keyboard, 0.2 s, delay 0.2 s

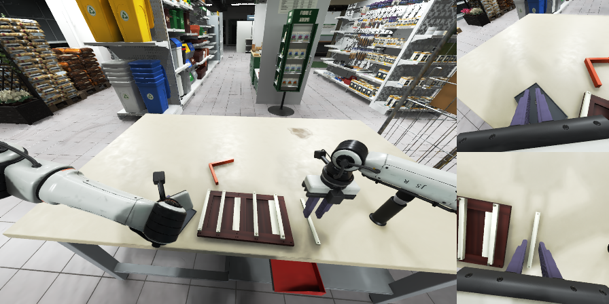R 290 490 285, 0 100 0, 100 0 -6, 30. L -216 455 311, -38 67 63, 86 0 51, 14. Base. Head 4 38. Camera 534, 0 61 79, 100 0 0

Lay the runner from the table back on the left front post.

R> f1
